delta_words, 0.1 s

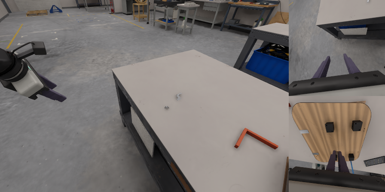R 603 439 26, -37 89 -26, 55 -2 -83, 11. L -327 301 370, -3 85 53, 68 41 -61, 57. Base. Camera 558, 0 66 76, 100 0 0

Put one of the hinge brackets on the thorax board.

R right 28 up 4 near 40 tipnear 1 ccw 6 tipleft 1 close 10 L right 0 B500500500
